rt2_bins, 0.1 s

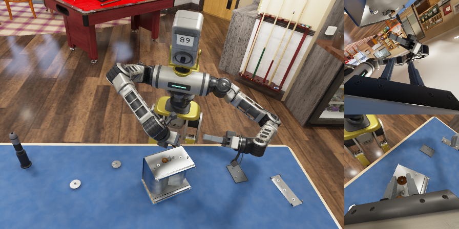R 419 34 1014, -48 39 -79, 34 91 24, 25. L 427 162 1090, -2 -100 -1, 72 -2 70, 37. Base. Camera 1137 60 1759, -77 -6 -63, -16 98 11

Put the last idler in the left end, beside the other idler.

0 130 129 125 112 119 117 255 128 128 128 128 128 128 170 128 128 128
